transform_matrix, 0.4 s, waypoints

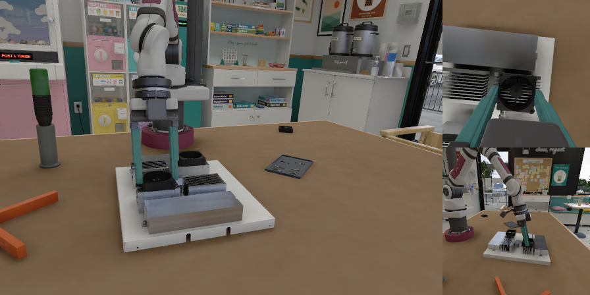R 437 -148 75, 26 -2 -97, -9 -100 0, 52. Camera 949 -277 298, -85 43 -30, 43 90 5
matrix: 0.962 -0.087 0.260 0.437 -0.084 -0.996 -0.025 -0.148 0.261 0.002 -0.965 0.075; gripper: 0.052

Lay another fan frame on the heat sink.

matrix: 0.962 -0.087 0.258 0.437 -0.084 -0.996 -0.025 -0.148 0.260 0.003 -0.966 0.075; gripper: 0.067
